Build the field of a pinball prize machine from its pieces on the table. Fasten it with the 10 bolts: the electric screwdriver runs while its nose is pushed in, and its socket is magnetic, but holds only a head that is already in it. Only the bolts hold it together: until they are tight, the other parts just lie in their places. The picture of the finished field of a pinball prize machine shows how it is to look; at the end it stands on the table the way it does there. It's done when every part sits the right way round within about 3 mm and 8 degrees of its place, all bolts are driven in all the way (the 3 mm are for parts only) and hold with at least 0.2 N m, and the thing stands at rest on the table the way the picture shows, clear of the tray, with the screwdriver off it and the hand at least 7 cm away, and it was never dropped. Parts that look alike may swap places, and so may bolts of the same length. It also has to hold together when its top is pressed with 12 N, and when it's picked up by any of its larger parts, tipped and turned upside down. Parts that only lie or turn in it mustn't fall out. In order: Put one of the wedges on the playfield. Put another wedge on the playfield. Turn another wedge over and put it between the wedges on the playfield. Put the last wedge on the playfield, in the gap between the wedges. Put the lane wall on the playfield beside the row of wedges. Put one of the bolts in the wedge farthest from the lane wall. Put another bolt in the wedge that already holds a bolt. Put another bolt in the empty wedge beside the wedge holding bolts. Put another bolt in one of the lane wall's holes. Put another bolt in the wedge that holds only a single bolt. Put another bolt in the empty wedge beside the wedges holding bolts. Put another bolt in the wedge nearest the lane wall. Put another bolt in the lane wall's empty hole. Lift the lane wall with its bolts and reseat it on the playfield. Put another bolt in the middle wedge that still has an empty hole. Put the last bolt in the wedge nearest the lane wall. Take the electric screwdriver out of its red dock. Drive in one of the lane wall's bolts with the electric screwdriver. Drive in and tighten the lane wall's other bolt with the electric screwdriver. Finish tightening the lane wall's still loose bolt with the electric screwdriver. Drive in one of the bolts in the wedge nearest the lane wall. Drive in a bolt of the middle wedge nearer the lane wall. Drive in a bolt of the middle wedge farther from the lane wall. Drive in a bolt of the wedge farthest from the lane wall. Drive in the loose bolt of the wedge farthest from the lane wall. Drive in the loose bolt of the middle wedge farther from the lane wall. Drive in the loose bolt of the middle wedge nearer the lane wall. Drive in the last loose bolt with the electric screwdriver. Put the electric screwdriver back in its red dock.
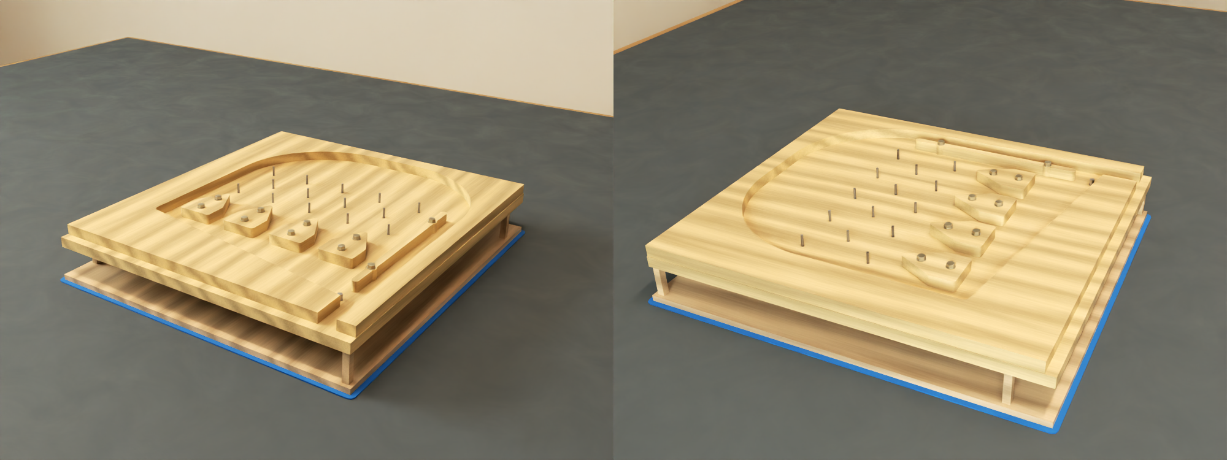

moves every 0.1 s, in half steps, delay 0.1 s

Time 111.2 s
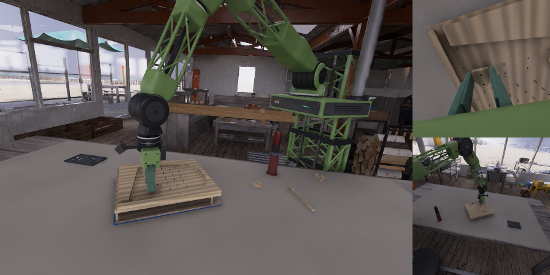C516 R461585389500600500465500594031e509424428

R499500502500500500500
hold
hold
hold
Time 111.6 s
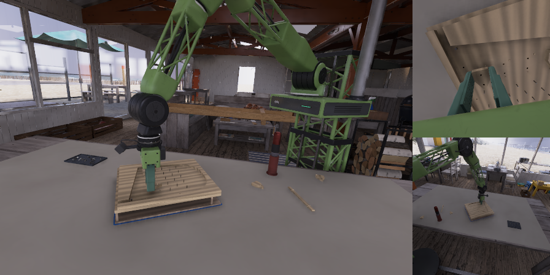C516 R461585389500600500465500594031e509424428

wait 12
R500502500
R500506500
R500510500
R500512500
R500512500
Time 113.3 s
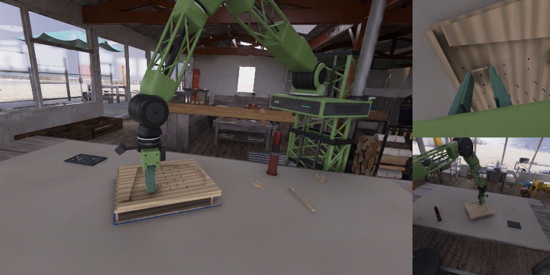C516 R461587389500600500465500594031e509425428

R500510500
R500508500
R500508500
hold
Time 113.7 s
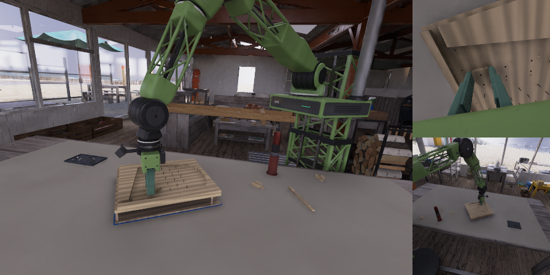C516 R461589389500600500465500594031e508426427

R500504500
hold
hold
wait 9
R500504500500500500514
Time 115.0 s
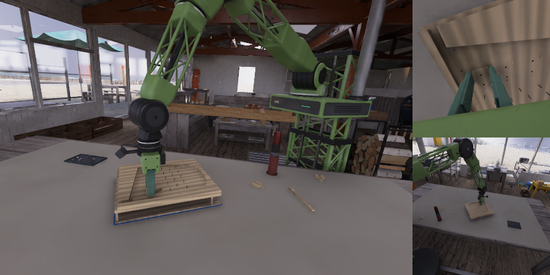C516 R461589389500600500465500594031e508427427

R500504500500500500505
hold
hold
R500502500
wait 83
R500500500
R500492500
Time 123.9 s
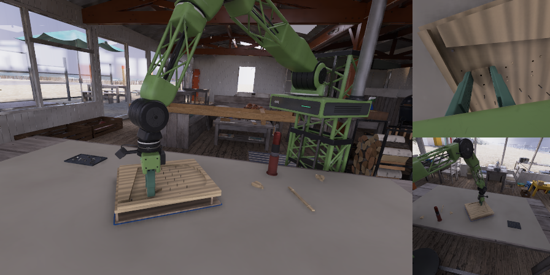C516 R461589389500600500465500594036e508427427

R500480500
R500464500
R500454500
R500452500
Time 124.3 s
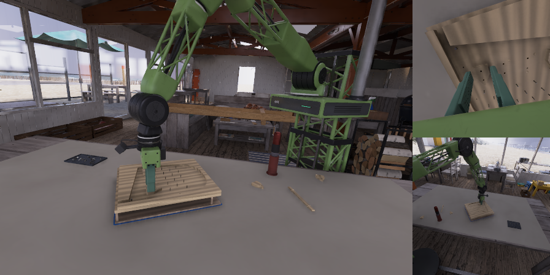C516 R461584389500600500465500594036e509424428

R500460500
R498478499
R500492500
hold
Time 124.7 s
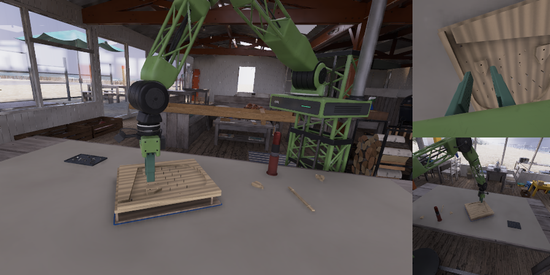C516 R461577389500600500465500594036e511417430

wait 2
B499500500
B494503501
B487509502
B478514503
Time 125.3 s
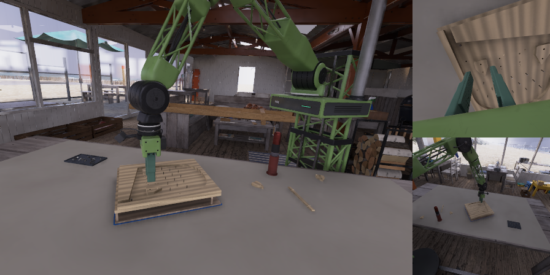C516 R462577389500600500465500594036e512417430

B470519504
B464524505
B458527506
B452530507
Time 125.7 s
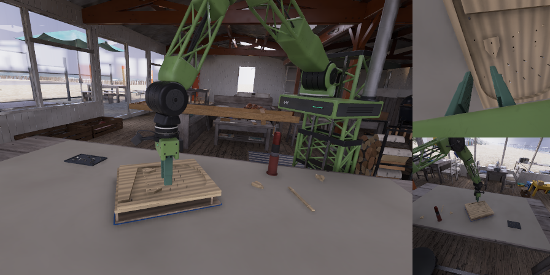C516 R477577384500600500464500593036e527417425

B448534507
B445537508
B443539508
B442540508
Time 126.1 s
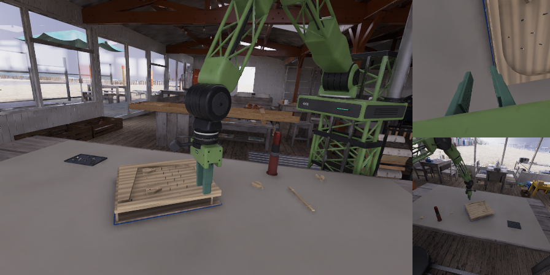C516 R506577374500600500462500593036e555417416

B442540508
B443540509
B445539508
B448537507
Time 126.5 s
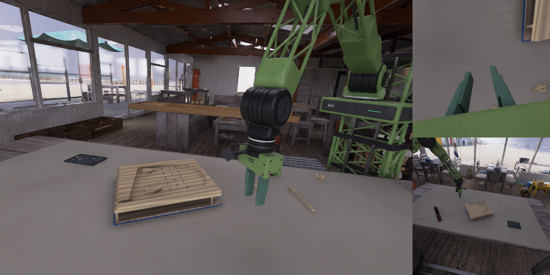C516 R539577363500600500460500592036e587417407

B453535507
B458531506
B464527506
B470523504
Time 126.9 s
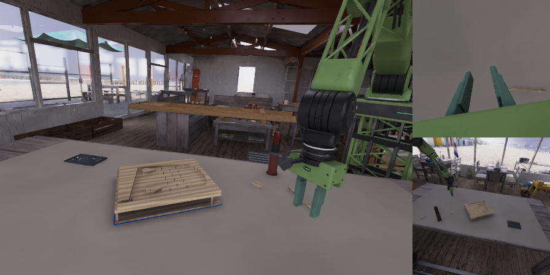C516 R567577354500600500458500591036e614417398

B477517503
B485512502
B493506502
hold
